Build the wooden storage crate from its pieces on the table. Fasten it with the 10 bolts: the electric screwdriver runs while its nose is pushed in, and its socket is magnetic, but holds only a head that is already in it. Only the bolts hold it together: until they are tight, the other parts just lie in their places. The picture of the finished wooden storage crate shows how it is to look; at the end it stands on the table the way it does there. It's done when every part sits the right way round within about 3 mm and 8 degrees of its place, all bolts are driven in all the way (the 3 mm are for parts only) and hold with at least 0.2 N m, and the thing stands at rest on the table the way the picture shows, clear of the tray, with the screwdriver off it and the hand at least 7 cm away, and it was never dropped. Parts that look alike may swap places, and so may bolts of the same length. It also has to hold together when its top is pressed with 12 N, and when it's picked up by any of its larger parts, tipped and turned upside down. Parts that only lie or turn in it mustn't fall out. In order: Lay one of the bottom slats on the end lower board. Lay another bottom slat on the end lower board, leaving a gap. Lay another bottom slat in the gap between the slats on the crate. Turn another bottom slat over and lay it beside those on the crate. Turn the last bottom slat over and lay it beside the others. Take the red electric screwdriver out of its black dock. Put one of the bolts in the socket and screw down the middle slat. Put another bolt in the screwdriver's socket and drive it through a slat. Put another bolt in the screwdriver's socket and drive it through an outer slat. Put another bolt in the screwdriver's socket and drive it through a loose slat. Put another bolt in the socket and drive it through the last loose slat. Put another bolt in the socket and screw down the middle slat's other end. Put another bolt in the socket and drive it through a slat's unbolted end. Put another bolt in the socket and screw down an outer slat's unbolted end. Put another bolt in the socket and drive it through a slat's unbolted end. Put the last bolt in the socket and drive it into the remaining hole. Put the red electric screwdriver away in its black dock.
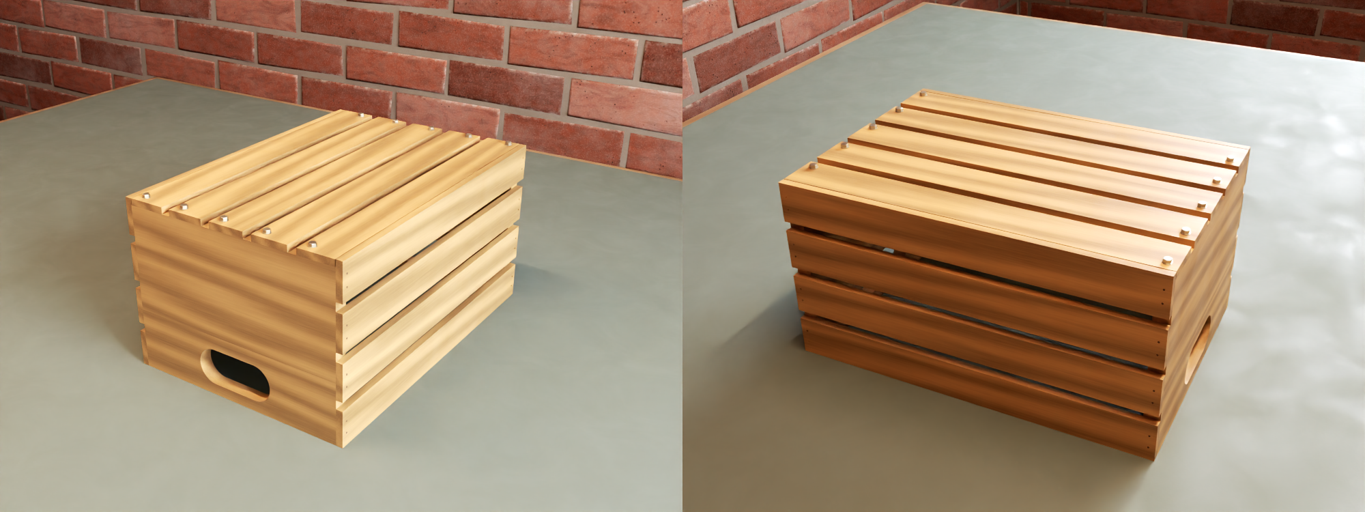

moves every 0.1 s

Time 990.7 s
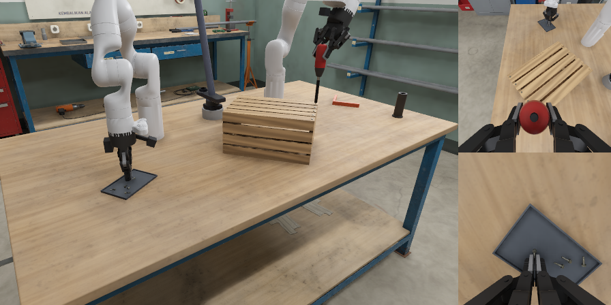C526 R419629475501600499522499403002e408476502 L576549543454583469444500583037e583462637

hold
L500498500
hold
hold
hold
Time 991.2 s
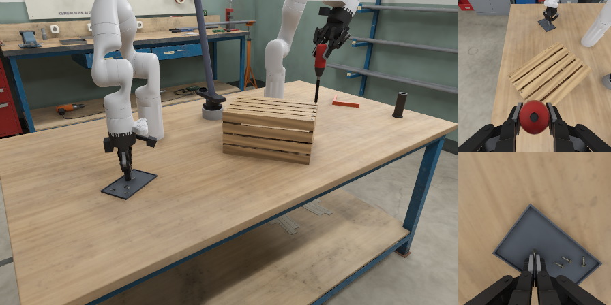C526 R419629475501600499522499403002e408476502 L576549543454584469444500583037e583462637

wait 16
L500499500
hold
L499499499
hold
hold
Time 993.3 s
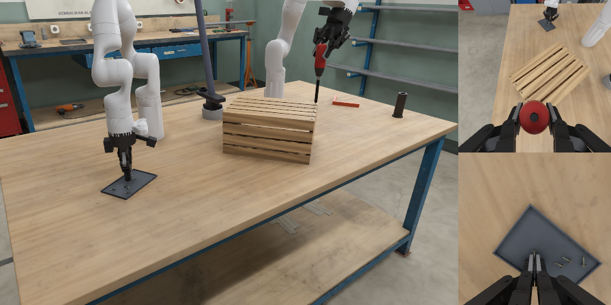C526 R419629475501600499522499403002e408476502 L576549542455584469444500583037e583462637

hold
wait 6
L500502500
L500506500
L500506500
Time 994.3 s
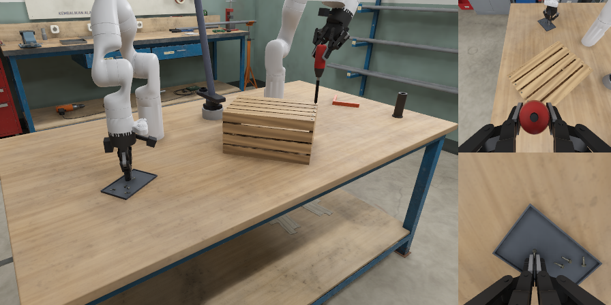C526 R419629475501600499522499403002e408476502 L576550542455584470444500583037e583462637

L501506500
L501505500499500501500
hold
hold
